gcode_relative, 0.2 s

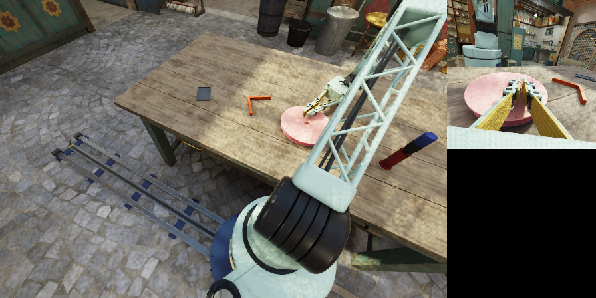R 361 -494 63, -3 98 -19, 100 2 -1, 6. Base. Camera 41 174 664, 48 -29 -83, -51 -86 0

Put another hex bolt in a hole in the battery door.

G91 G1 X0.0 Y0.0 Z0.0 A0.0 B0.0 C0.0 S21.3
